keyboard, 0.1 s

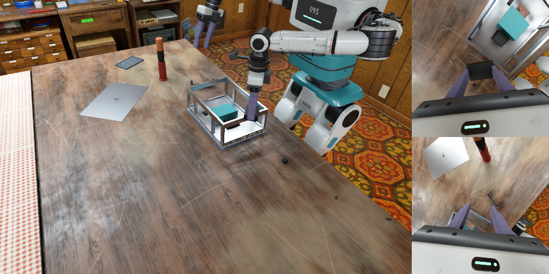R -21 524 1273, -28 95 -13, 65 29 70, 61. L 168 588 839, 0 100 0, 24 0 97, 67. Base. Camera 1522, 0 65 76, 100 0 0

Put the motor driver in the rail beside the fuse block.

L> a6 r3 w12 e7 x10
